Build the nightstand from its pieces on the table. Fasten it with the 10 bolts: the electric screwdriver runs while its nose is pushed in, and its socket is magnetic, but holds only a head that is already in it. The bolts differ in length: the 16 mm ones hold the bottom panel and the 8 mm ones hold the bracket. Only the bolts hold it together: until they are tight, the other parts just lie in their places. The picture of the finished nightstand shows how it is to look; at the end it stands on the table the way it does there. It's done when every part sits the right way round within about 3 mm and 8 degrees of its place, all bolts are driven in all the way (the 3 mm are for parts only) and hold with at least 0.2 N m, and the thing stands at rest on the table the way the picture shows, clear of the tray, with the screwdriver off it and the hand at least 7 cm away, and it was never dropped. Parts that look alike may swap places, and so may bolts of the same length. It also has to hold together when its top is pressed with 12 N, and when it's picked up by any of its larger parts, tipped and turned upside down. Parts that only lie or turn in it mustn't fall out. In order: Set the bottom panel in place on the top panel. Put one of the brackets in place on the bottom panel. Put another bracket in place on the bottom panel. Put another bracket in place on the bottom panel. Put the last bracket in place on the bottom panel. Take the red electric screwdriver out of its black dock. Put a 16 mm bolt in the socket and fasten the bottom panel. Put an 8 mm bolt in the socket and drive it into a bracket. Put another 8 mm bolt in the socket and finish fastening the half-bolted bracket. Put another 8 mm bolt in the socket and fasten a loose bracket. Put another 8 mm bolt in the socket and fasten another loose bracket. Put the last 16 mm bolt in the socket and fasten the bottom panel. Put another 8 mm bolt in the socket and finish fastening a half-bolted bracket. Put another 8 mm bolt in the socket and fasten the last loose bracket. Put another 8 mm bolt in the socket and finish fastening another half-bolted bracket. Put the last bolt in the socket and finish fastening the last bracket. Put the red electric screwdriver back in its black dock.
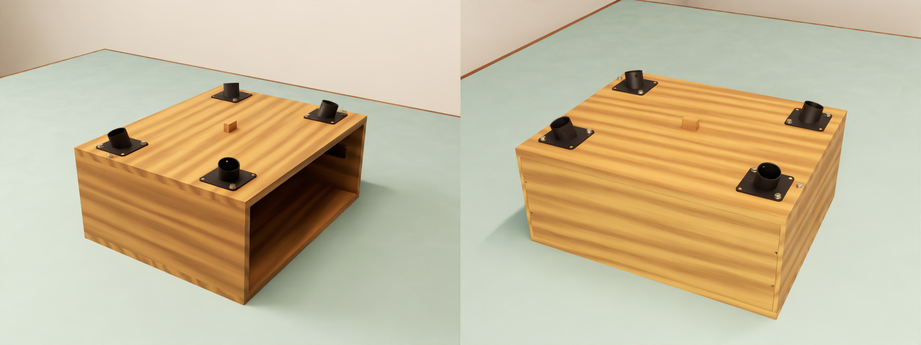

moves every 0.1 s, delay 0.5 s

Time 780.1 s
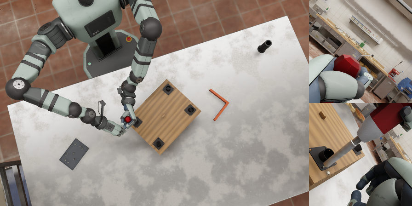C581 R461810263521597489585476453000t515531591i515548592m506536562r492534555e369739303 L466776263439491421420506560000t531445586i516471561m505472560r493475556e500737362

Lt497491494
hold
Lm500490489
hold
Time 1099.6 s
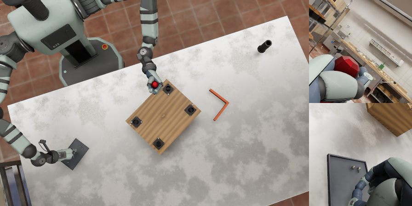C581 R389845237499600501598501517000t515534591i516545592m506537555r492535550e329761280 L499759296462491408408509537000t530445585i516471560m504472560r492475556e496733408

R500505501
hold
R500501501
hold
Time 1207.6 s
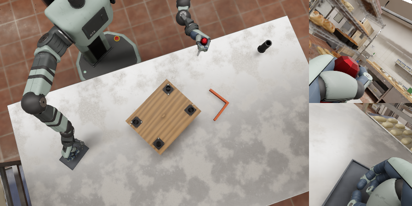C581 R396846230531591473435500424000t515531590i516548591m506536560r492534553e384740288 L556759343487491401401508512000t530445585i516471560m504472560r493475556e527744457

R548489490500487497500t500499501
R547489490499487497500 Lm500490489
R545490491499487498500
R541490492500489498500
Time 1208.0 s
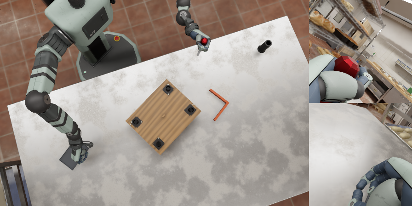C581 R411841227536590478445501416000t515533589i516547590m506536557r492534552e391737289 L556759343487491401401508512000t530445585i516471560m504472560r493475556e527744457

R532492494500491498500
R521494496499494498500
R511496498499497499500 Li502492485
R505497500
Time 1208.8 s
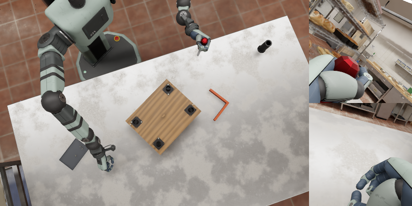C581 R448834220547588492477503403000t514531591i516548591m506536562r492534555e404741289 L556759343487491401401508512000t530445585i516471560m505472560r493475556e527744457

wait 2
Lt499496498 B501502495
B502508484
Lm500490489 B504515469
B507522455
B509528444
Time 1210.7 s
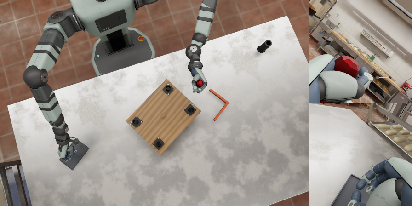C581 R394833232539587471438502422000t514531591i516548591m506536562r492534555e384741314 L544759296445491417417508555000t531445586i516471560m504472560r493475556e567744414

hold
hold
hold
Li502491486
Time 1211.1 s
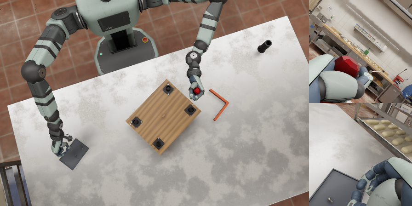C581 R387833236537587469433502426000t514531591i516548591m506536562r492534555e382741320 L540759291439491421420508560000t531445586i516471560m504472560r493475556e572744404

hold
Lm499490490
hold
hold
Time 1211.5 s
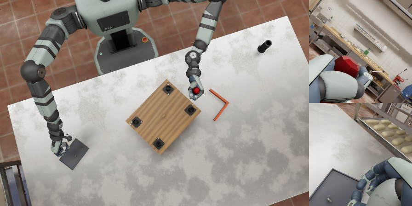C581 R387833236537587469433502426000t514531591i516548591m506536562r492534555e382741320 L540759291439491421420508560000t531445585i516471560m505472560r493475556e572744404

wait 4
Lt497496498r499490488
R500500501 Lm500490489
R500504501
R500509501
R499515501
R499518501
R499517502 Lt498496498
R500513502
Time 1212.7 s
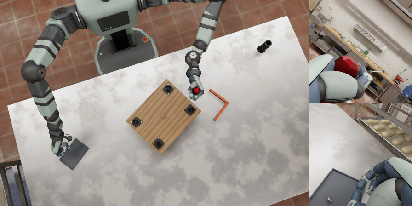C581 R387834236537587469433502426000t514531591i516548591m506536562r492534555e382741320 L540759291439491421420508560000t530445585i517471560m504472560r492475556e572744404

R500506501
hold
hold
Li501491486
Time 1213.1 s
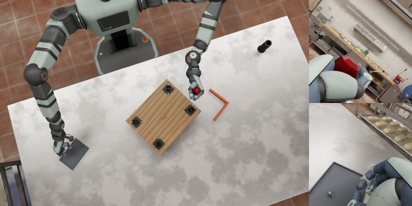C581 R387841236537588469433502426000t514531591i516548591m506536562r492534555e382746318 L540759291439491421420508560000t530445585i517471560m505472560r492475556e572744404

hold
hold
hold
hold
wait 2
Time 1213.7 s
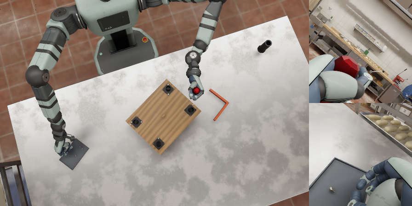C581 R387843236537587469433502426000t514531591i516548591m506536562r492534555e383748317 L540759291439491421420508560000t530445585i516471560m504472560r492475556e572744404

Lr500490487
Lt499496498i502491486
hold
hold
hold
hold
hold
Lm501490489r499490487
hold
hold
Lt498495497m500490489
hold
hold
hold
hold
hold
hold
Lm499490489
hold
hold
hold
hold
hold
hold
hold
Lm500490489
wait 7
R500500501
R502501499
R505503497500499500500
R509505493 Lr499490487
R512508490500499500500
R512510491
R510510493500499500500 Lm501490489
R505509496 Li502491485
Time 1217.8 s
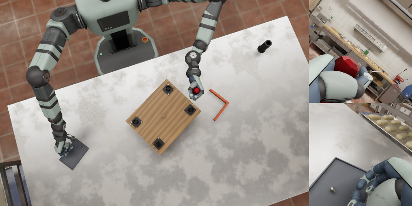C581 R388844236538587469433503426000t514531591i516548591m506536562r492534555e383749317 L540759291439491421420508560000t530445586i516471560m504472560r493475556e572744404

R502507499
R500504500
R500503501
R500502501 Lm500490489
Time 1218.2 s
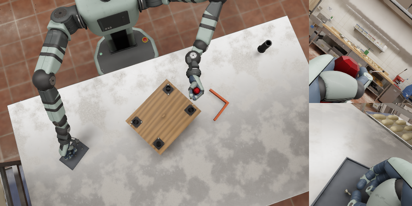C581 R392848232538588470434503425000t514531591i516548591m506536562r492534555e387754315 L540759291439491421420508560000t530445586i516471560m504472560r492475556e572744404

hold
hold
Lm499490489
hold
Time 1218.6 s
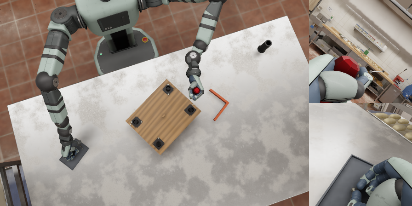C581 R393851231538588470435503424000t514531591i516548591m506536562r492534555e389758314 L540759291439491421420508560000t530445586i516471560m505472560r492475556e572744404

hold
hold
hold
Lt498496497
hold
Rt500499500
Lt498496498
hold
Li502491486
R499500501
hold
Lm500490490
Rt500501500
hold
hold
Ri499501501
hold
Lm501490489
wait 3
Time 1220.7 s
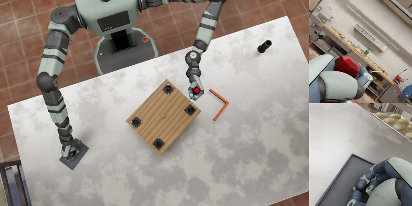C581 R393851231538588470435503424000t515531590i516548591m506536562r492534555e389759314 L540759291439491421420508560000t530445585i516471560m504472560r492475556e572744404

Lm500490489
hold
Rt500502500i500498500
Rt500504500i501496500
Rt500504500i501495500 Lm499490489
Rt500504500
Rt500500499i500499499
Rt500502498i500498498m500500498r500500498
Rm500500497
Rt500503499i500497499r500500497
Rm500500497
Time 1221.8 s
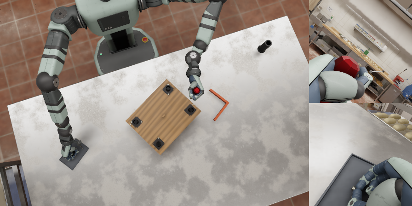C581 R393851231538588470435503424000t515534590i516545592m506536562r492534555e389759314 L540759291439491421420508560000t530445585i516471560m505472560r492475556e572744404

Rm500500497r500500498
Rr500500498
Rm500500498 Lm500490489
Rr500501498
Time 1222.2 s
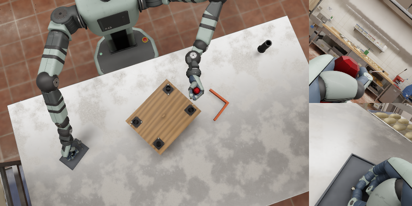C581 R393852231538588470435503424000t515534590i516545591m506536561r492534554e389759314 L540759291439491421420508560000t530445585i516471560m504472560r492475556e572744404

hold
hold
hold
hold
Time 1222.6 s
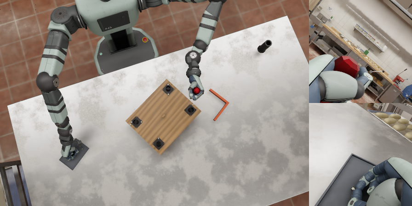C581 R393851231538588470435503424000t515534590i516545592m506537557r492534551e389759314 L540759291439491421420508560000t530445585i516471560m504472560r492475556e572744404

Lr500490487
hold
hold
hold
hold
hold
hold
Lm501490489
hold
Lr499490487
hold
hold
Lm500490489
hold
Lm499490489
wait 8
L497499500
L494499498501500501500
R500499501 L488499494501500504500
R500498501 L480499488502500507500t498495497
R500495501 L471499483503500510500
R499490501t500503498 L463500479504500513500
R501485504500499499500 L458500476504500517500
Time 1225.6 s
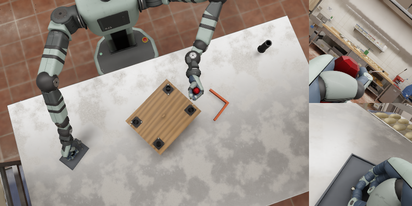C581 R393851231538588470435503424000t515534590i516545592m506537556r492535550e389759314 L539759291439491421420508560000t530445585i516471560m504472560r493475556e572744404

R504481509500498498500 L456500473505499519500
R509479514499498498500 L455500472505499520500
R513478519499497498500 L456499473505500520500
R516477523499496497500 L456499473506500521500
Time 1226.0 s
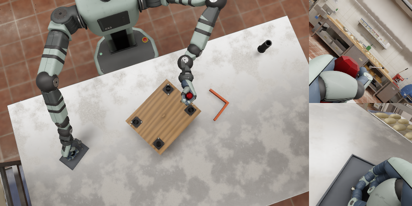C581 R394850231538588470435503424000t515534591i516544592m506537556r492535550e389758314 L530759284441486421420496560000t530445585i516471560m504472560r493475556e568741396

R519477526499496496500 L457499473506500521500m501490490e472516463
R520478528499495496500 L456499474506499521500
R521478529499495496500 L456500474506499521500
R520478529499495496500 L456501475505500521500r499490487
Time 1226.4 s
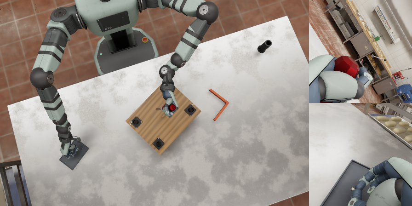C581 R396843235541586471437504423000t515534590i516544592m506537556r492535550e387750316 L511759272446475419425470559000t530445585i516471560m504472560r493475556e558738379

R520478529499495496500 L459506477505500520500
R521478529499495496500 L465512480505500519500m500490489
R522479528499495496500 L472521484504500517500
R520481526499495497500 L479531488504500515500
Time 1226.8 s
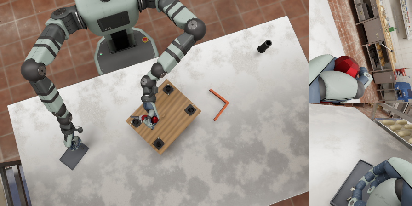C581 R404833246547584472442506419000t515534590i516544592m506537556r492535550e383738321 L492759260455467417439444555000t530445585i516471560m505472560r493475556e546743364

R517483522499496497500 L484540491504500514500
R512487516499497498500 L488544494503500513500m499490489
R508491511500498498500 L489546496503500512500
R505494507500498499500 L488543497503500511500
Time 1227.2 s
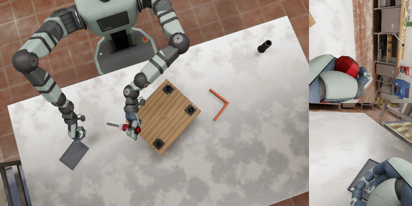C581 R412825256553581474447507415000t515534590i516544592m506537556r492535550e380728327 L477762251465462415456426551000t530445585i516471560m505472560r493475556e530751352

R502497504 L487535499502501508500
L487525501501501506500
L488516502501500504500
L489507503
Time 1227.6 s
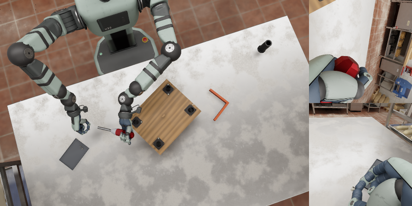C581 R420818265558578476453508412000t515534590i516544592m506537556r492535550e379723332 L468781246474460412474415547000t530445585i516471560m505472560r493475556e522763348

L492502503501500501500m500490489
L496500503
hold
hold
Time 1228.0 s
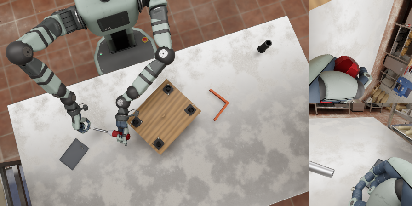C581 R420817267559577477454508411000t515534590i516544592m506537556r492535550e378722333 L463795244478459411484412545000t530445585i516471560m504472560r492475556e516772347

hold
hold
hold
Lm501490489
